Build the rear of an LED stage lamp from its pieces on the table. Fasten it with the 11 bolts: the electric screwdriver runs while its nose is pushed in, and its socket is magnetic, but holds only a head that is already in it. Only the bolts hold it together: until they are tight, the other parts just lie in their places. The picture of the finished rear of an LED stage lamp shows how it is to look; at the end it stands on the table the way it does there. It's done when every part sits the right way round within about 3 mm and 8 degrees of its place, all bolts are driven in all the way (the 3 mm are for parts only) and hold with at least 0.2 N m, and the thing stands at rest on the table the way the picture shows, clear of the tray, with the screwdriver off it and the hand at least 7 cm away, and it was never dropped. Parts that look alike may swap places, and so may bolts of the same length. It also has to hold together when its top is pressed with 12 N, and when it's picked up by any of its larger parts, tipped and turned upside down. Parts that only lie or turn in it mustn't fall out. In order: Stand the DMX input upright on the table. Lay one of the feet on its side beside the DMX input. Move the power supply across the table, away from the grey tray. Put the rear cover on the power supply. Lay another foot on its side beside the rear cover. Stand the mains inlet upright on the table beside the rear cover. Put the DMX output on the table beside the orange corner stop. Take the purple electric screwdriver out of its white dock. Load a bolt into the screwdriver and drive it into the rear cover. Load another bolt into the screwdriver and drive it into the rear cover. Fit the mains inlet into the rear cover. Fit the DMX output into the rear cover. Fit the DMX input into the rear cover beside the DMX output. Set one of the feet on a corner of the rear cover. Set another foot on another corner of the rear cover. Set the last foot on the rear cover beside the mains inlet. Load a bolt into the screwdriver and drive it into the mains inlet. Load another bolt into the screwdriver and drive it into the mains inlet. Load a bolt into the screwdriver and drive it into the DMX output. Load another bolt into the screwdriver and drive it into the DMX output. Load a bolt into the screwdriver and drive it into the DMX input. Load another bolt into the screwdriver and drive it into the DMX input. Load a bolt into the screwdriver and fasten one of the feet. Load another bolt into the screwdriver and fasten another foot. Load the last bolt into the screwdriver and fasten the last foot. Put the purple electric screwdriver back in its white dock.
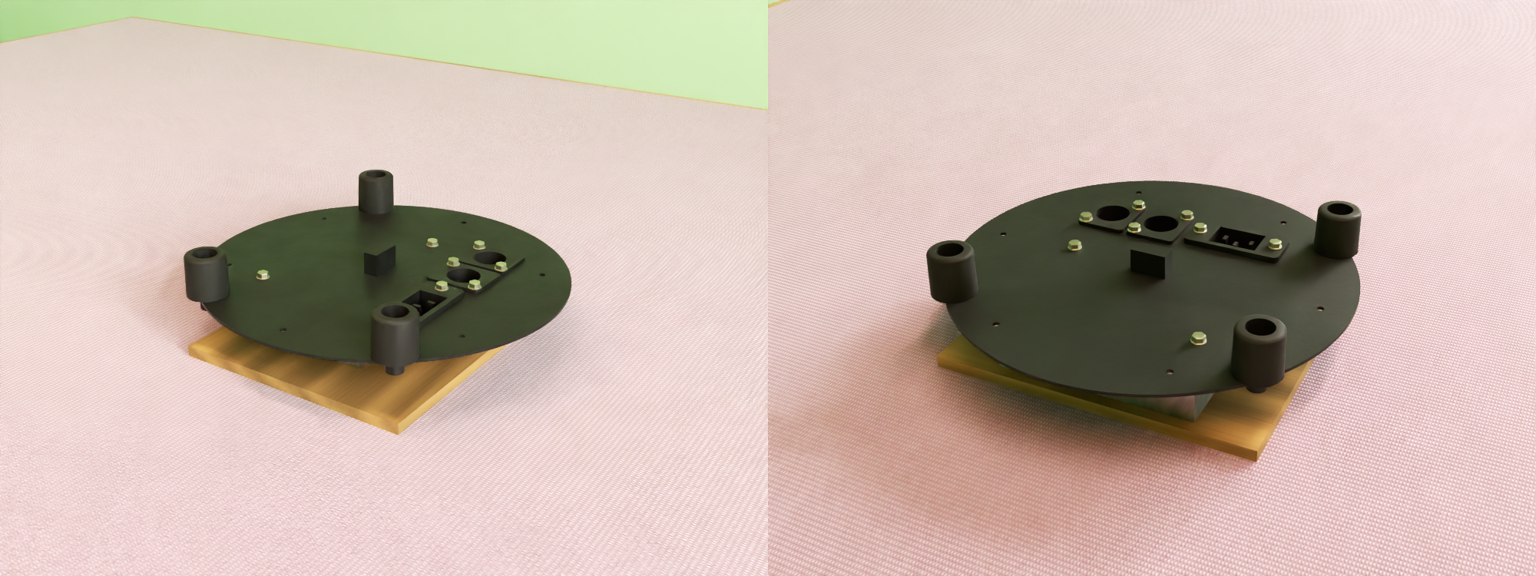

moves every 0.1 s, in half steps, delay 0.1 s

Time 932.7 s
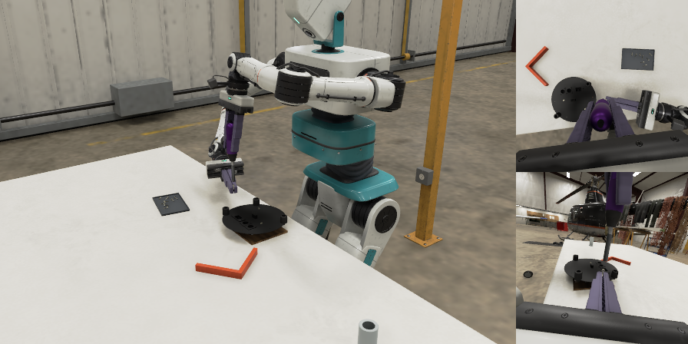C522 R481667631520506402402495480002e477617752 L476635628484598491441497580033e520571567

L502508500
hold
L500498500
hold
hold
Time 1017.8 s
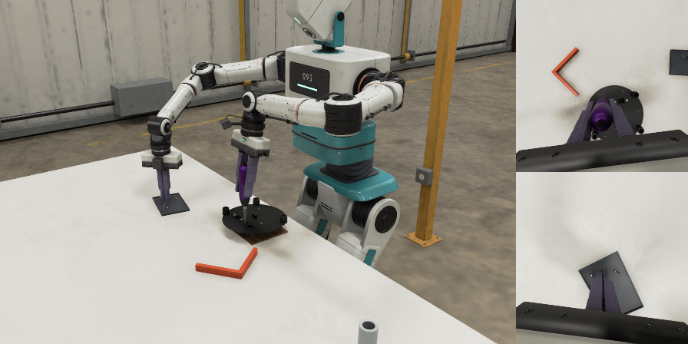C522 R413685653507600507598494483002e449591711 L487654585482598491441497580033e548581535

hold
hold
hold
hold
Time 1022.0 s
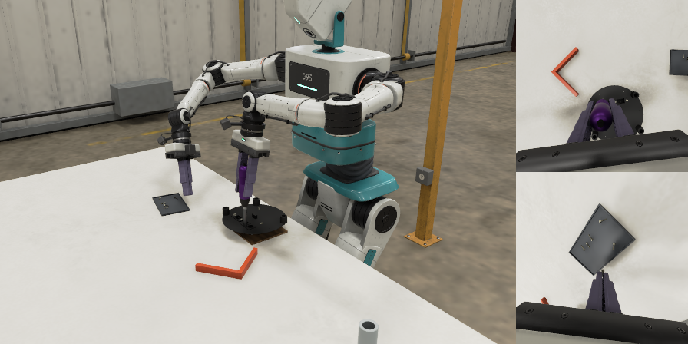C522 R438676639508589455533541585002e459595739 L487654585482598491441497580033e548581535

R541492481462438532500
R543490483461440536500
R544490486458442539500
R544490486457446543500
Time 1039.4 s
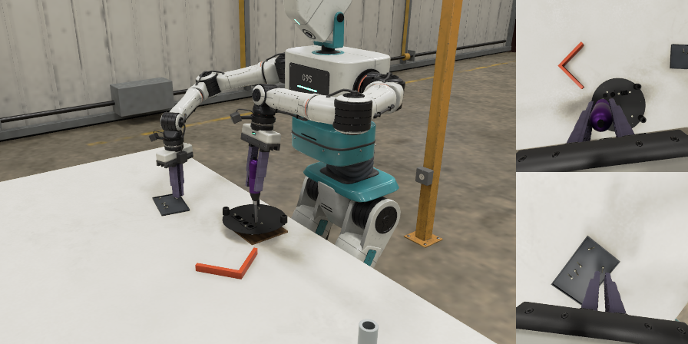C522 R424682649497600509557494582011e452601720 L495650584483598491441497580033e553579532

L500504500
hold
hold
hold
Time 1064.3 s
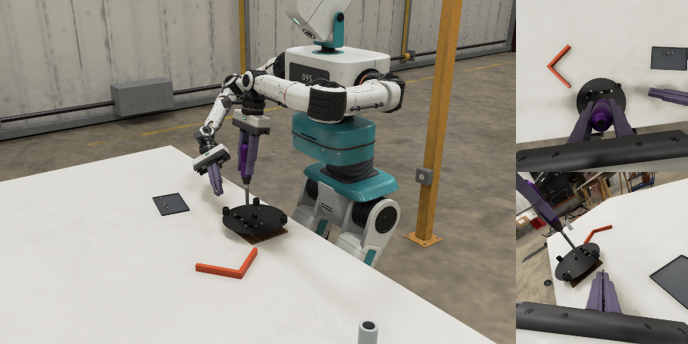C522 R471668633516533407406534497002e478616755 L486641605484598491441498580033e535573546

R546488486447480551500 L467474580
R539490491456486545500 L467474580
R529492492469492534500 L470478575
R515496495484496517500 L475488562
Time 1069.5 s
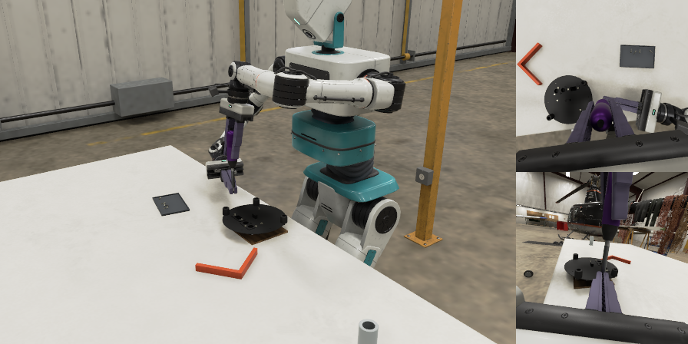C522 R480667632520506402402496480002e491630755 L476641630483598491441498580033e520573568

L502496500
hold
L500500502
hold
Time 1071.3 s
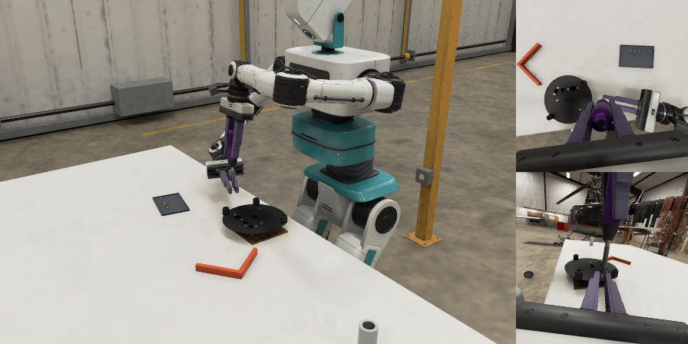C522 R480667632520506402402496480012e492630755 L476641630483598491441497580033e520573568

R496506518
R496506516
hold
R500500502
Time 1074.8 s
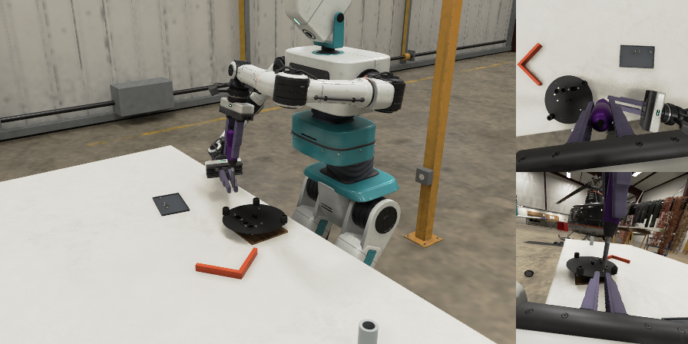C522 R479668636520507402402494480015e492628757 L477641628483598491441497581033e521573566

R458508511517490543496 L513504427
R442512503524484563500 L517506411
R434512499527478568500 L518506408
R430510500528474566506 L518506408
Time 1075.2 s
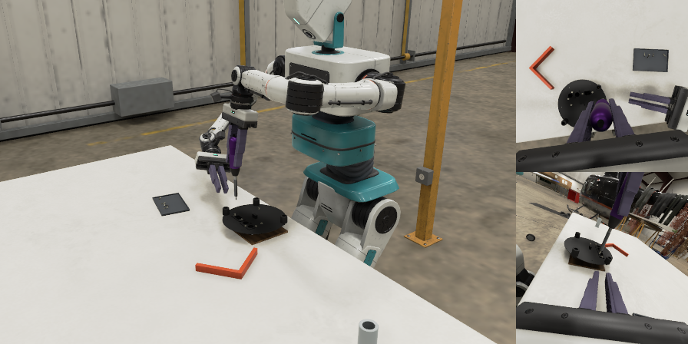C522 R468672638524532408416459465015e482620756 L480642609483598492441496581033e531574551

R429512504528470564500 L515504409499498498500
R433512505530466563500 L514506417
R436510503531462559500 L510514441
R433510505532456555500 L504522464
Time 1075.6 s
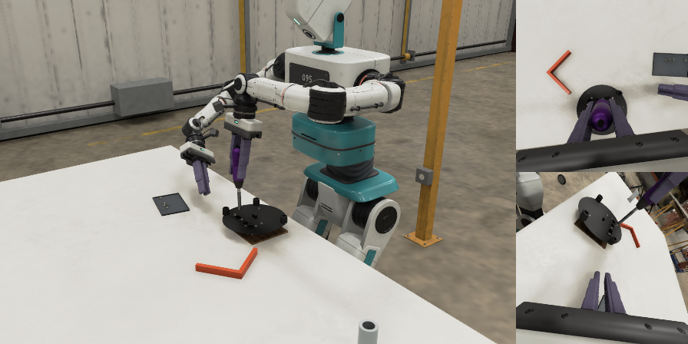C522 R450675639523565428461438432011e472616748 L483646591484598491440497580033e541576540

R433510507533452551500 L502522484
R432508509534450547500 L501516496
R432508509535448543500
R430506508536444539500
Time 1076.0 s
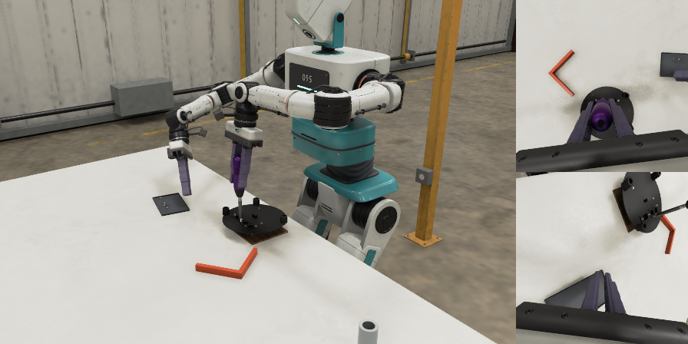C522 R433677642520588457513454412011e462615732 L483649590484598491440498580033e542578539

R428504508537442533500
R431502506539440528500 L500498500
R438502508540438524500
R449506508537446519500
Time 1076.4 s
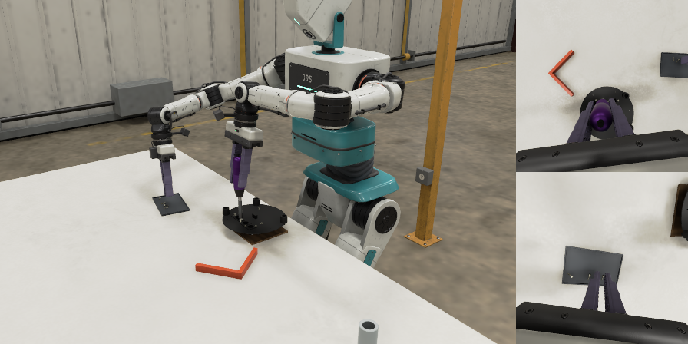C522 R418676643514598488555483418011e454610711 L483649590484598491440498580033e542578539

R464518504524468510500
R481528502509486504500
R494528501
R502522500
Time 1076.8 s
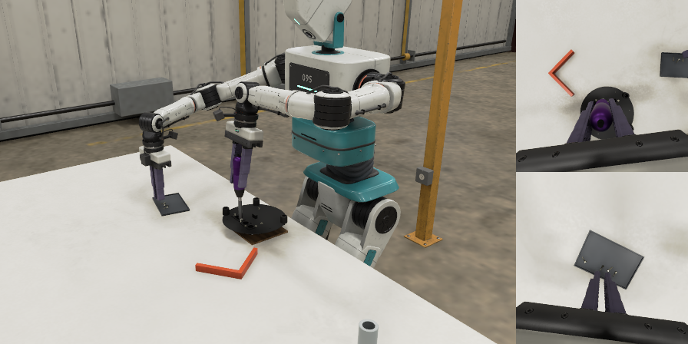C522 R412681644510599501568494427011e453610703 L483649590484598491440498580033e542578539

R502512499
hold
hold
hold
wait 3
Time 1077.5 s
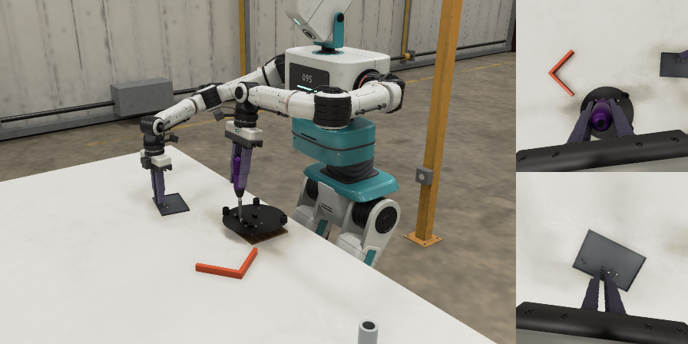C522 R413682643510600501568494427011e453610703 L483649590484598491440498580033e542578539

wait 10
L500500502
L500504502
L500506502
L500506502
L500504502
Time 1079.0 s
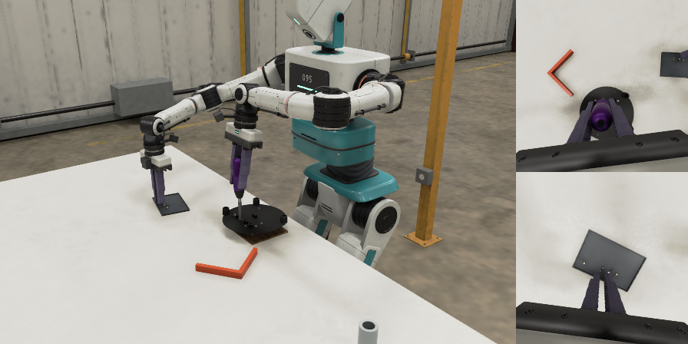C522 R413682643510600501568494427011e453610703 L483650590484598491440498580033e542579539

hold
L502500500
hold
hold
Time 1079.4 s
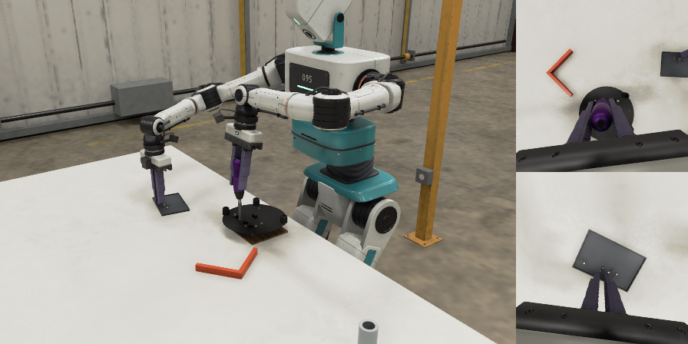C522 R413682643510600501568494427011e453610703 L483651590484598491440498580033e542579539

L500498500
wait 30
L500502500
L500504502
L500504502
L502504500
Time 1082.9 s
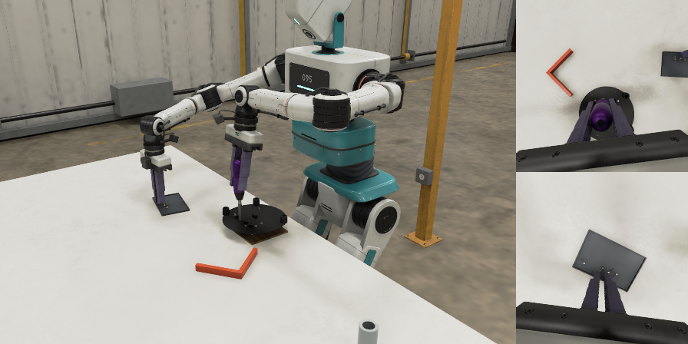C522 R413682643510600501568494427011e453610703 L483651590484598491440498580033e542580539

L502504500
L502506500
hold
hold
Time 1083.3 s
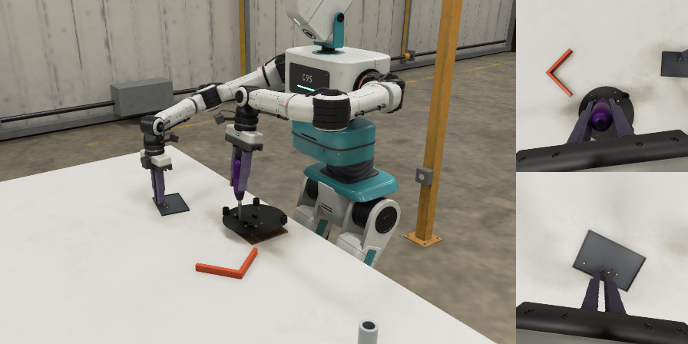C522 R413682644510600501568494427011e453610703 L483652591484598491440497580033e542580539

hold
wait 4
R501500502
R505502505 L502506500
R510504511500502500500 L502508500
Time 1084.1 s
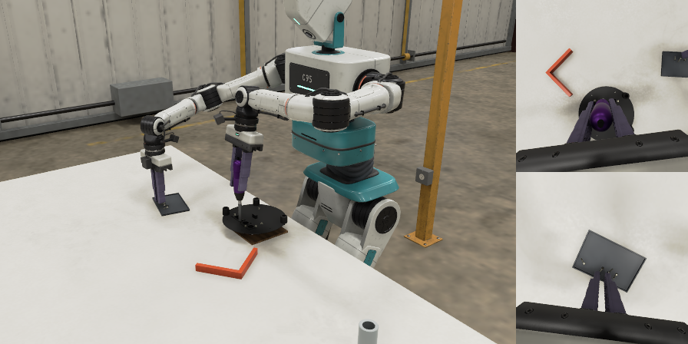C522 R414682644510600501568494427011e453610704 L483652591483598491440497580033e542580539

R517504514502504500500 L502510500
R521504517 L500510500
R519506517500502500500 L500508502
R514508511
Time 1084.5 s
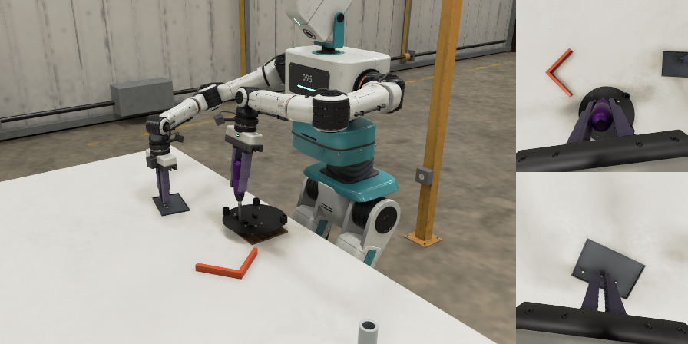C522 R417683648509600501566495425011e454611709 L483652590484598490440498580033e542580539

R507508506
R502510500 L502508500
R500508500
R498506500 L500510500
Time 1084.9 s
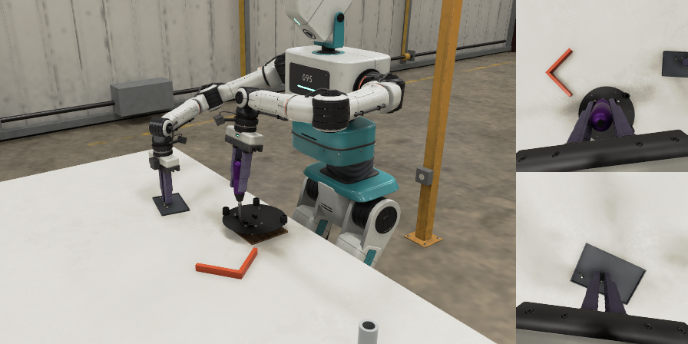C522 R418685648509600501566495425011e454612710 L483652590484598490440498580033e542580539

hold
R500502498500500500489
hold
L500510500
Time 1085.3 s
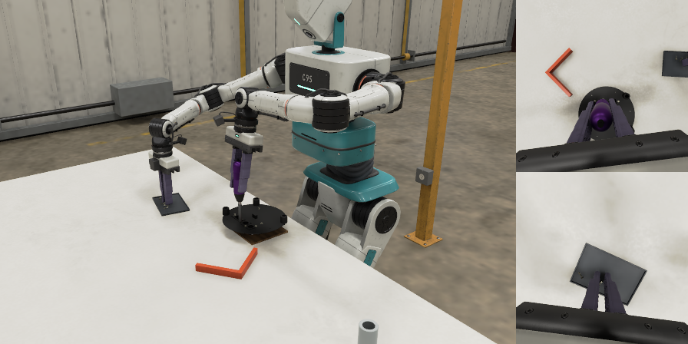C522 R418685648509600501566495425011e454612710 L483653590484598491440498580033e542580539

hold
hold
hold
R500500502
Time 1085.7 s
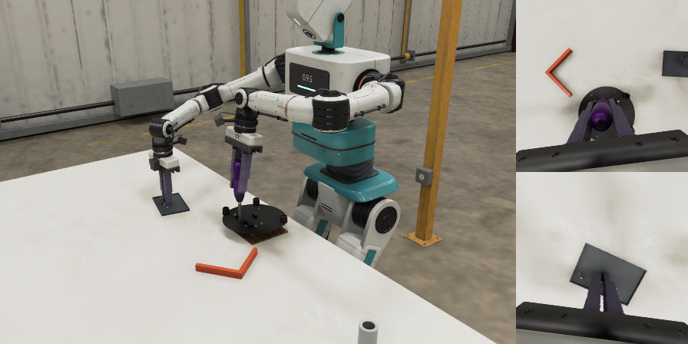C522 R418685648509600501566495425006e454612710 L483653590484598491440498580033e542580539

R500498508
R503498515
R504500517
R503502515 L501510502
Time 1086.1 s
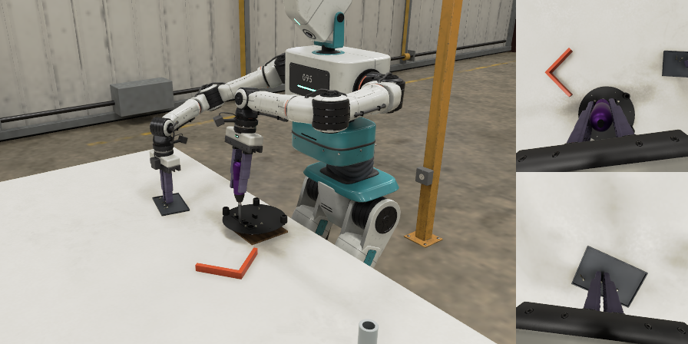C522 R419685651509600501566495425006e455612713 L483653590484598491440498580033e542580539

R500502508
R500502502500500498514 L500510502
R500500500500500498506
L500510500
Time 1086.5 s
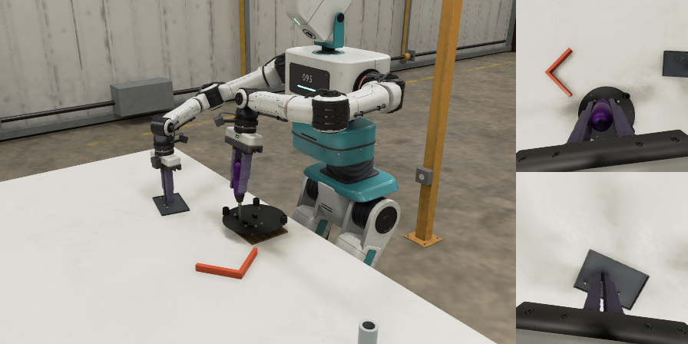C522 R419685652510599501566494425011e455612713 L483653591484598490440498580033e541580540

hold
hold
hold
R498498500
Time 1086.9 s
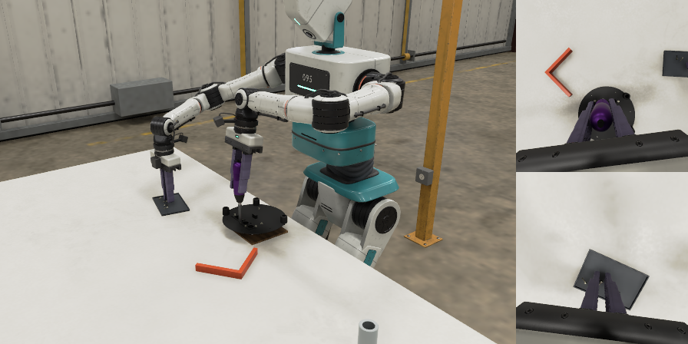C522 R419685652510599501566494425012e455612713 L483653590484598490440498580033e541580539

R498488500 L500510502
R497482497500508500496
R489488495500526500500
R480494491500544500500 L502510500
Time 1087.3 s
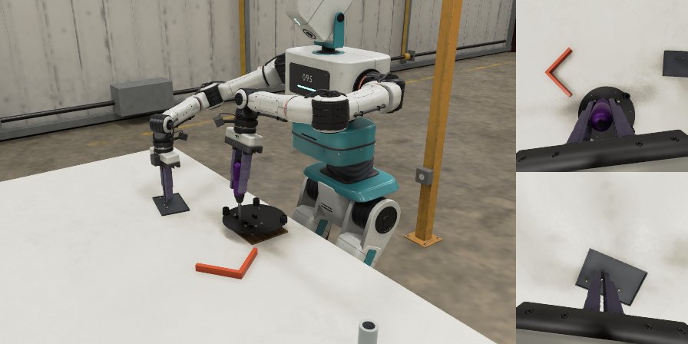C522 R418682651510600500555494417006e454611713 L483653591484598490440498580033e541580540

R474498488500556500500
R477500486500552500500 L500512500
R485502492500530500500
L501512502
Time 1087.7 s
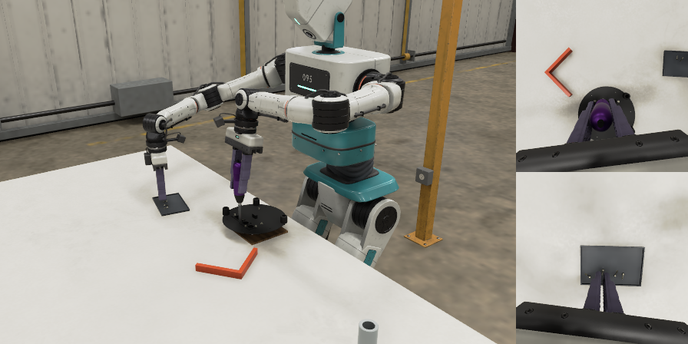C522 R415682649510599497528494404006e454611708 L483654590484598491440498580033e541581539

hold
hold
L500512500
hold
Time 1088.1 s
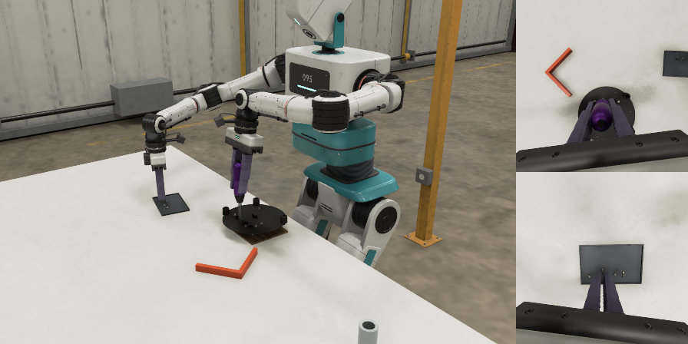C522 R415682649509600497528494404006e454611708 L483654591484598490440498580033e541581539

hold
R500500500
hold
hold
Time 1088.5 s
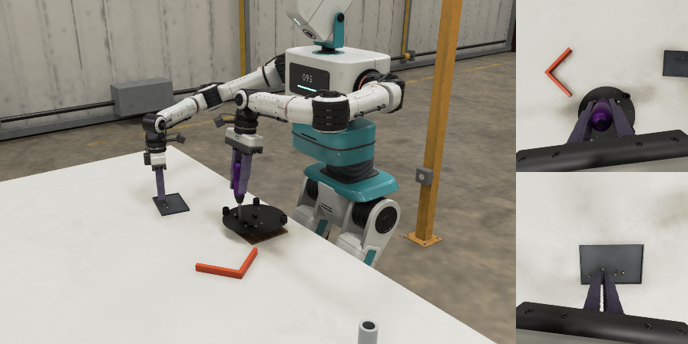C522 R415682649509600497528494404006e454611708 L483654591484598490440498580033e541581539

hold
hold
hold
hold
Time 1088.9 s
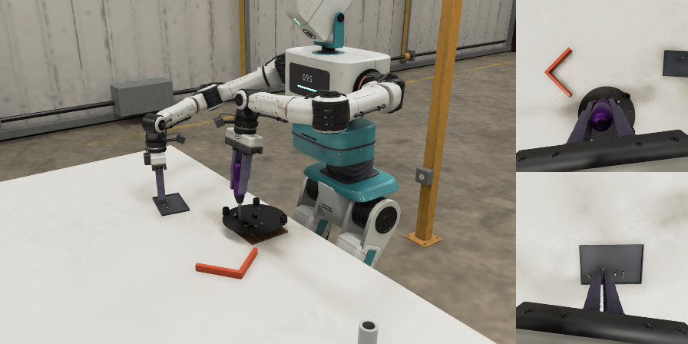C522 R415681649509600497528494404006e454611708 L483654590484598490439498579033e541581539

L501510502502502500500
hold
hold
hold
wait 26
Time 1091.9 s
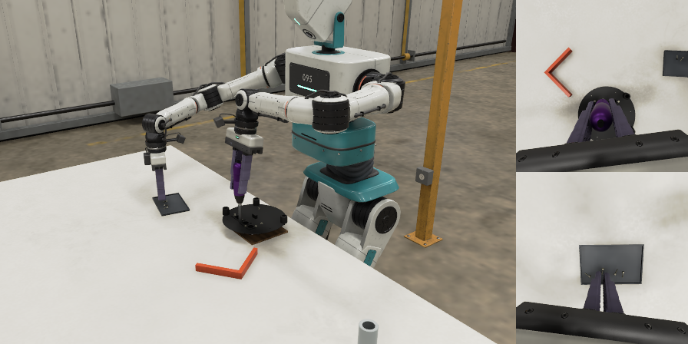C522 R415681649509600497528494404006e454611708 L483654590484598490440498580033e542581539

hold
hold
hold
hold
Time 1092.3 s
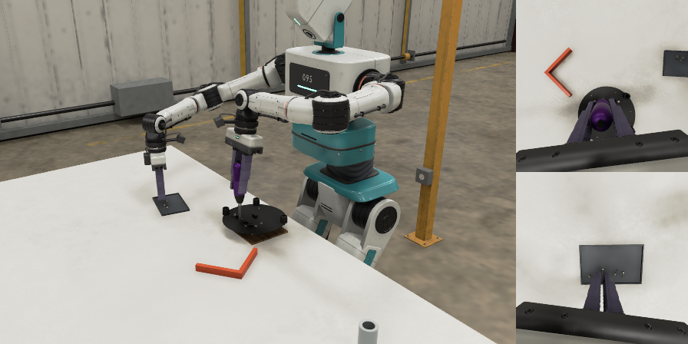C522 R415681649509600497528494404006e454611708 L483654590484598491440498580033e542581539

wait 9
R498508500500502500500
R498518500500504500500
R500520500
R500516500
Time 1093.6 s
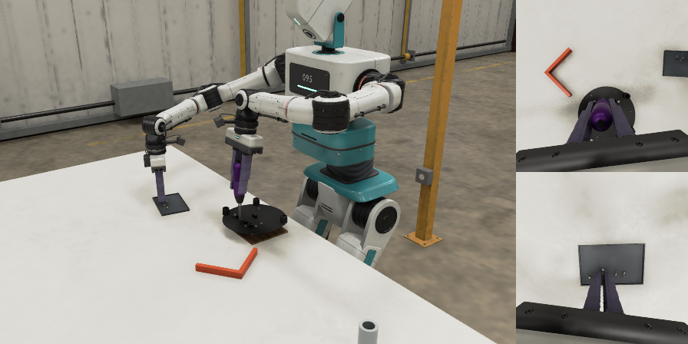C522 R415684649509600497526494404006e454612708 L483654590484598491440498580033e542581539

R500510500
hold
R500502498500500502494
hold
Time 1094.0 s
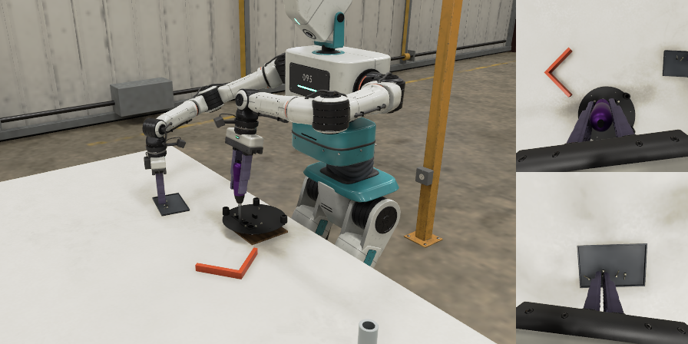C522 R415685649509600497526494404006e454613708 L483654590484598490440498580033e542581539

hold
hold
hold
hold
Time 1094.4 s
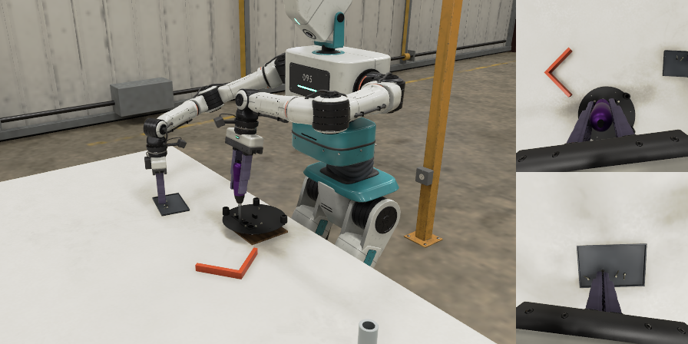C522 R415685649508600497526494404002e454613708 L483654590484598490440498580033e542581539

hold
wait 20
R500490502
R504474501500502498500
R524470493487516495500
